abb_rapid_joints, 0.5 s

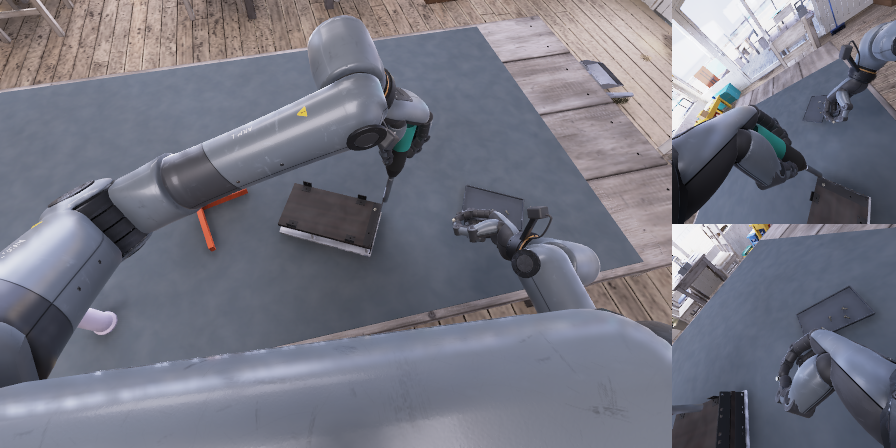R joints -40 26 3 127 49 -41 69, 390 -300 87, 40 80 -45, 63 -59 -50, 0, tips 18 39 107, 24 50 109, 6 44 67, -13 42 59. L joints 52 20 -57 112 47 -76 21, 451 -158 269, -1 0 -100, -41 91 1, 25, tips 17 -26 123, 25 -68 125, 6 -68 124, -14 -61 121. Torso joints 715. Base. Camera 114 -8 690, 45 -6 -89, -13 -99 0
T_ROB_R: MoveAbsJ [-39.7,26.4,2.7,126.6,49.2,-41.5,68.6], vmax, fine, tool0;
T_ROB_R: g_MoveTo 0.0;
T_ROB_R: Set_thumb [17.6,39.4,107.2];
T_ROB_R: Set_index [24.2,50.1,109.0];
T_ROB_R: Set_middle [5.6,44.2,66.6];
T_ROB_R: Set_ring [-13.4,41.7,59.4];
T_ROB_L: MoveAbsJ [52.2,19.9,-56.5,112.4,47.1,-76.3,20.9], vmax, fine, tool0;
T_ROB_L: g_MoveTo 25.0;
T_ROB_L: Set_thumb [17.2,-26.4,123.4];
T_ROB_L: Set_index [25.4,-67.6,124.6];
T_ROB_L: Set_middle [5.6,-68.4,124.3];
T_ROB_L: Set_ring [-13.9,-61.4,121.3];
Set_torso [715.2];
Set_base [0.0,0.0,0.0];

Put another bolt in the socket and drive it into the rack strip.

T_ROB_R: MoveAbsJ [-33.0,32.8,0.4,114.0,100.2,-51.7,34.7], vmax, fine, tool0;
T_ROB_R: Set_thumb [18.8,42.9,105.6];
T_ROB_R: Set_index [24.3,47.4,107.1];
T_ROB_R: Set_middle [5.6,44.2,66.9];
T_ROB_R: Set_ring [-13.3,41.8,59.4];
T_ROB_L: MoveAbsJ [49.1,13.1,-66.6,122.5,25.7,-91.2,51.9], vmax, fine, tool0;
T_ROB_L: g_MoveTo 10.4;
T_ROB_L: Set_thumb [23.1,-65.5,106.3];
T_ROB_L: Set_index [23.4,-44.0,115.9];
T_ROB_L: Set_middle [5.6,-52.4,117.4];
T_ROB_L: Set_ring [-13.9,-61.3,121.3];
